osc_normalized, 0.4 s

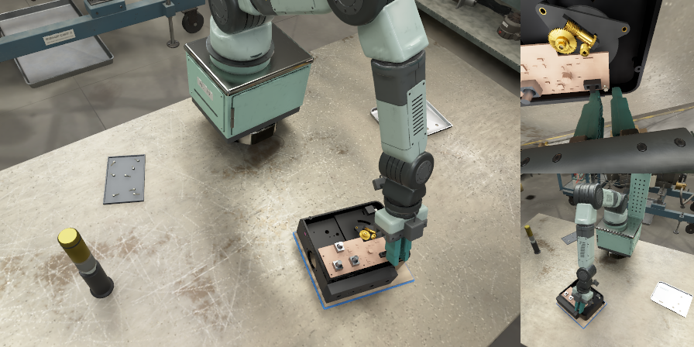R 569 4 88, 41 -6 -91, 17 99 1, 16. Camera 662 -489 829, -46 40 -80, 57 82 8

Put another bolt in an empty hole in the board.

[0.000, 0.000, 0.000, 0.000, 0.000, 0.000, 0.56]
